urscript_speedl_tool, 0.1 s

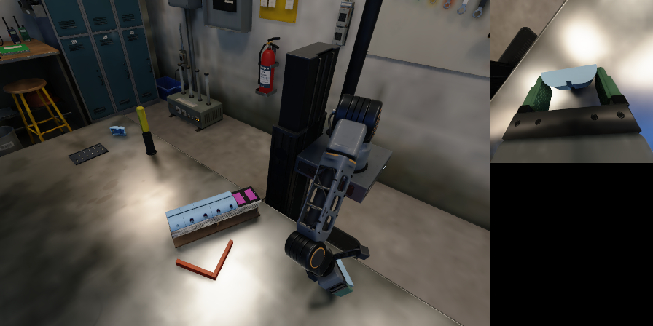R 260 653 342, 61 79 10, 17 0 -99, 74. Base. Camera 1476, 1 62 79, 100 -2 0

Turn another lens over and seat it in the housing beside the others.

speedl(in_tool([0.040, -0.013, -0.042, 0.06, -0.65, -0.14]), a=5)
rq_move(93)
set_base([0.000, 0.000, 0.00])
